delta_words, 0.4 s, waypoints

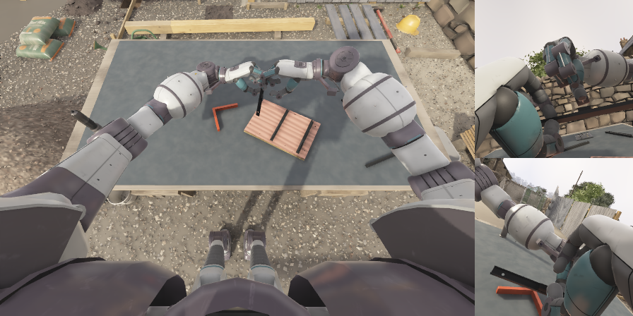R 115 513 488, -56 83 -1, -81 -53 25, 8, tips 24 39 133, 26 79 135, 9 54 93. L 112 549 535, 81 49 -31, -55 82 -15, 0, tips 25 -47 133, 28 -66 135, 8 -56 79. Base. Head 0 68. Camera 724, 0 93 38, 100 0 0

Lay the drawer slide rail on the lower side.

R right 0 close 1t500500500i500500500m500500500 L left 1 down 1 tipnear 6 cw 3 tipleft 2 open 1t502496499i501504498m500501500 B500500500
